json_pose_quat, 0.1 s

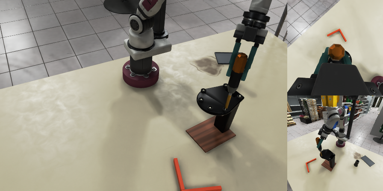R 481 76 352, 32 -39 -86, -78 -63 0, 30. Camera 937 -445 871, -65 32 -69, 42 91 2
{"arm": {"position": [0.481, 0.076, 0.352], "rotation": [0.112, 0.871, -0.415, 0.237], "gripper": 0.030}}

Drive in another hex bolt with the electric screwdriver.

{"arm": {"position": [0.482, 0.075, 0.352], "gripper": 0.000}}
